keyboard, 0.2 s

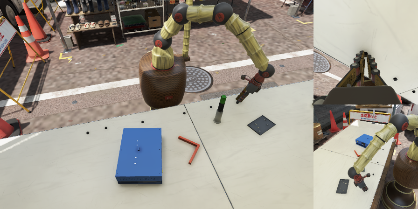R 536 925 965, -26 95 15, -51 0 -86, 6. Base. Camera 961, -3 70 71, 100 4 0

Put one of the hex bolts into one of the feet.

> a2 f5 w2 x1
